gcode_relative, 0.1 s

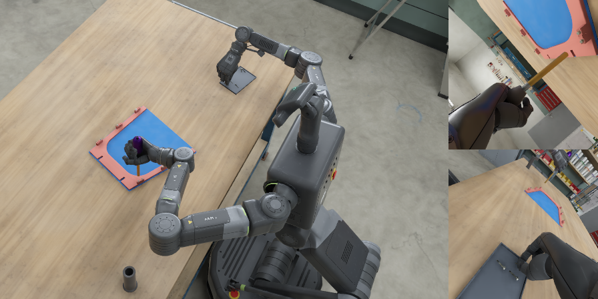R 495 -447 19, 0 1 -100, 16 99 1, 0, tips 14 44 123, 18 51 125, 7 45 65, -10 43 58, -21 41 52. L 596 227 195, 69 72 -10, -70 69 17, 0, tips 36 -63 103, 20 -36 70, 5 -35 71, -9 -30 66, -21 -29 65. Base. Camera 1 1030 1631, 17 -57 -80, -89 -44 12

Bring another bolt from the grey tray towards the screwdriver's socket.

T1 G91 G1 X-0.7 Y-2.3 Z-0.6
T1 M100 (ring) -1.0 0.0 -1.0
T1 M100 (little) 0.0 1.0 0.0
